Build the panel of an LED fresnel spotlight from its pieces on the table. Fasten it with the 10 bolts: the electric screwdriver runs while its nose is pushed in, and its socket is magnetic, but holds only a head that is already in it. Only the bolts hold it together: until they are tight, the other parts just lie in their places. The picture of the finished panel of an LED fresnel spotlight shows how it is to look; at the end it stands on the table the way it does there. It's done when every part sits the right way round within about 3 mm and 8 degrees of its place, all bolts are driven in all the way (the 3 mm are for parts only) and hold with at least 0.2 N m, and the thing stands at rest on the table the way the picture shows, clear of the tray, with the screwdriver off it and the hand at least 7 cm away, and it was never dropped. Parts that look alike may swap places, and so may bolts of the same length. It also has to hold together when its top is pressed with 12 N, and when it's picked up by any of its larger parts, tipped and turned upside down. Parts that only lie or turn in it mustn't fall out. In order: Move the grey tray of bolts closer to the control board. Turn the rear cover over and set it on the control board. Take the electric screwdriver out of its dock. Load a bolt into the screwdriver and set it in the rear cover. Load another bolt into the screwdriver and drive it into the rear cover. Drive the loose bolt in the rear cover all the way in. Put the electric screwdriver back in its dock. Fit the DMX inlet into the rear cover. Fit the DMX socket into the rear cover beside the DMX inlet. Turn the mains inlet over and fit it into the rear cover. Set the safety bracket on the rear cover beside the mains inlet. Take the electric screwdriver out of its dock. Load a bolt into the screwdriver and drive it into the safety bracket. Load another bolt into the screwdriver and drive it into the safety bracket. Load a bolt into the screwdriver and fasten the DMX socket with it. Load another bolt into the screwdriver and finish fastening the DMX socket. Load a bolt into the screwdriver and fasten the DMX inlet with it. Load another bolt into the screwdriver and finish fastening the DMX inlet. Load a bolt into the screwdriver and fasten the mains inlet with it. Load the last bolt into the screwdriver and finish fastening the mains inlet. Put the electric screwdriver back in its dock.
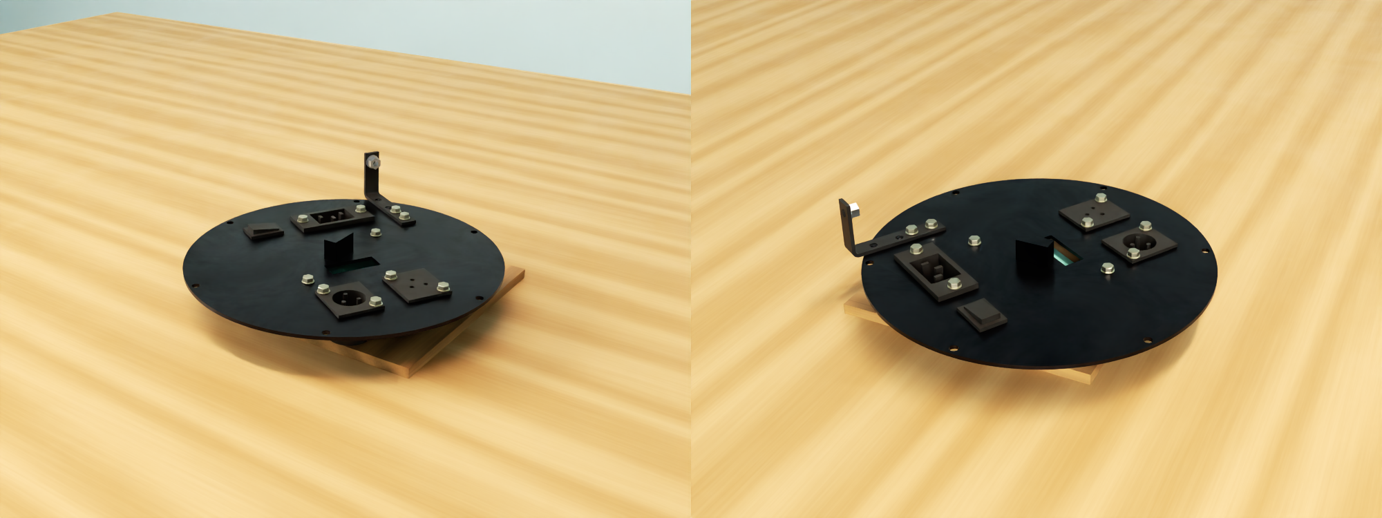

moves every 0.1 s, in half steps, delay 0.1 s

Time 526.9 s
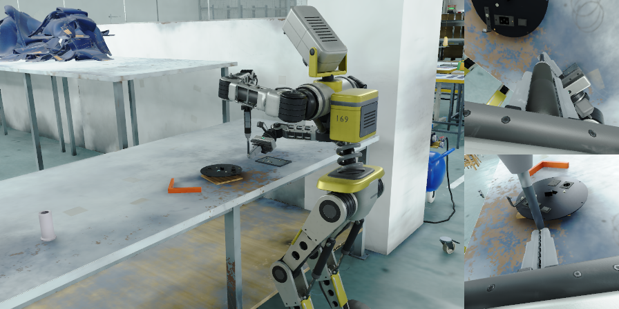C515 R516644762435540435429500570002e620622773 L517609762501600501514499599030e497557692

R500498500 L503500494
L500500496
L498500498
L496502500498500498500
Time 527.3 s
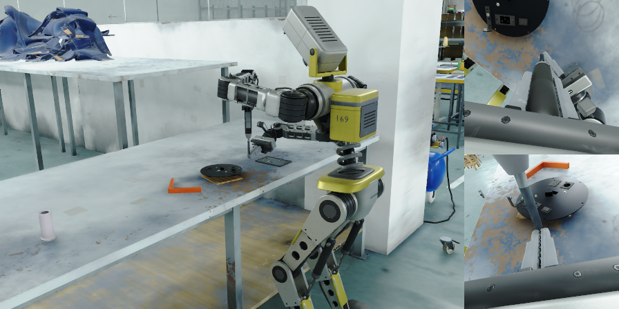C515 R516644762435540435429500570002e620622773 L517609761500600502514498599030e497557691

hold
L498500504
L499500506
L504500504
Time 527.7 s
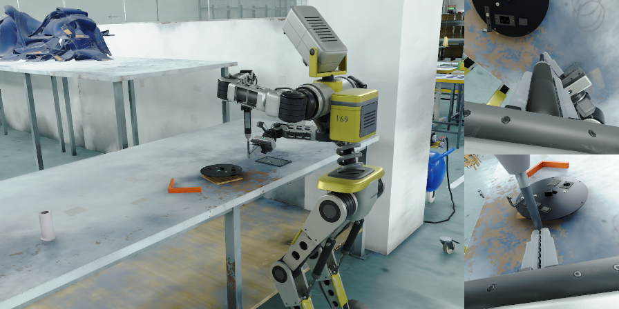C515 R516644762435540435429500571002e620622773 L516609762502600501514499599030e497557691

L504500502
L506500503
L504502500502524500500
L504502496502568498500
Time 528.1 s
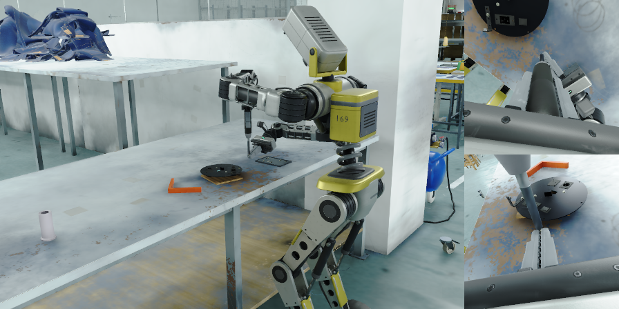C515 R516644763435540435429500571002e620622773 L517609762501600500514500599030e498557693

L501502494500602498500
L498500496500614498500
L496500498498616498500
L496500500498614498500
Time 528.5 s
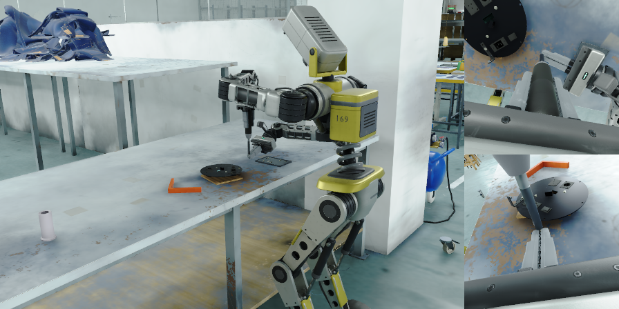C515 R516644762435540435429500570002e620622773 L517610762500600500579500561030e497558692

L498500502500568498500
L502498502500478500500
L504498500500410500500
L504498500500386500500
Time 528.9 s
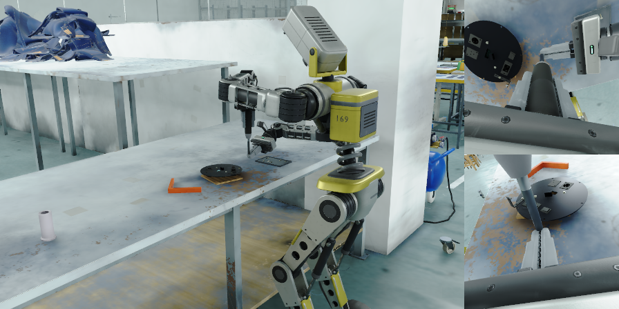C515 R516644762435540435429500570002e620622773 L516610762500600499589500545030e498558692

L502498500500384498500
L500498500500386498500
L500498500500410500500
L500498500500454500500
